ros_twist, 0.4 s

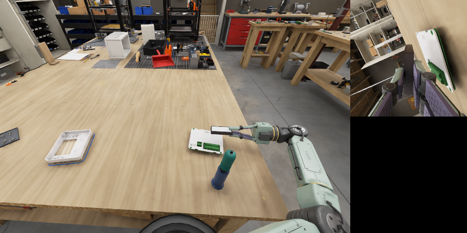R 693 -240 86, 16 98 -12, -41 -5 -91, 13. Base. Camera 240 4 565, 75 3 -66, 5 -100 0

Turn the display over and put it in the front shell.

twist: {linear: {x: 0.002, y: -0.002, z: 0.040}, angular: {x: 0.26, y: 1.43, z: -0.16}}
gripper: {position: 0.000}
cmd_vel: {linear: {x: 0.000, y: 0.000}, angular: {z: 0.000}}
